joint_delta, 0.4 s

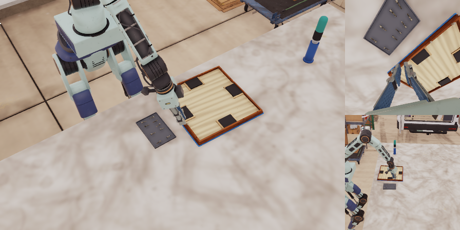R joints 13 42 19 109 8 20 -63, 541 98 70, 16 27 -95, -84 55 2, 12. Torso joints 355. Base. Camera 1208 -375 1099, -53 34 -78, 56 83 -1

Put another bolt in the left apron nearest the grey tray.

R234494239426520642891501 B500500500
